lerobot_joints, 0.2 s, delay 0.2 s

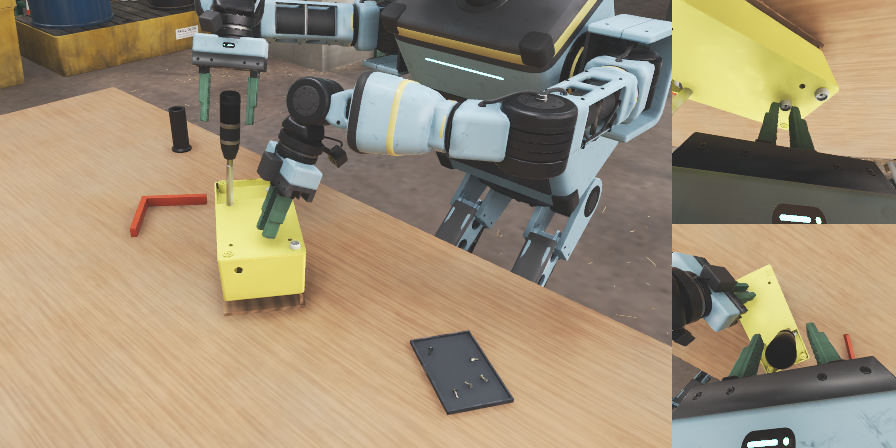R joints 126 36 -69 94 -94 94 -167, 588 -155 276, 31 20 -93, 69 -72 8, 60. L joints 123 10 -89 81 -109 76 -126, 618 -30 136, 39 -14 -91, 33 94 0, 16. Torso joints 340. Base. Camera 1160 668 656, -61 -61 -51, -71 70 0
{"right_j1.pos": 126.0, "right_j2.pos": 36.2, "right_j3.pos": -68.6, "right_j4.pos": 94.5, "right_j5.pos": -93.6, "right_j6.pos": 93.9, "right_j7.pos": -167.0, "right_grip.pos": 55, "left_j1.pos": 123.0, "left_j2.pos": 10.0, "left_j3.pos": -89.4, "left_j4.pos": 81.4, "left_j5.pos": -108.7, "left_j6.pos": 75.8, "left_j7.pos": -125.9, "left_grip.pos": 14, "t1.pos": 339.7, "forward.pos": 0.0, "left.pos": 0.0, "turn_left.pos": 0.0}

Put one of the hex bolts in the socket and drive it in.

{"right_j1.pos": 126.0, "right_j2.pos": 36.2, "right_j3.pos": -68.6, "right_j4.pos": 94.5, "right_j5.pos": -93.6, "right_j6.pos": 93.9, "right_j7.pos": -167.0, "right_grip.pos": 55, "left_j1.pos": 122.7, "left_j2.pos": 10.0, "left_j3.pos": -89.6, "left_j4.pos": 81.4, "left_j5.pos": -109.1, "left_j6.pos": 75.5, "left_j7.pos": -125.7, "left_grip.pos": 10, "t1.pos": 339.7, "forward.pos": 0.0, "left.pos": 0.1, "turn_left.pos": 0.0}
